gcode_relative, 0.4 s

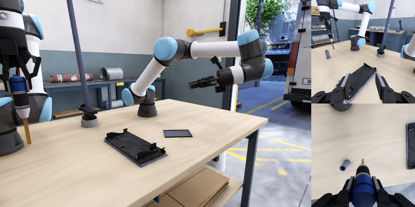R 421 -357 321, -1 2 -100, 18 98 2, 35. L 619 218 293, -75 -62 -24, -64 77 0, 50. Camera 1067 -408 379, -72 66 -22, 67 74 0

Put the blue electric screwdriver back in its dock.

T1 G91 G1 X24.9 Y-77.6 Z14.9 A0.3 B-0.2 C-3.0 S25.5
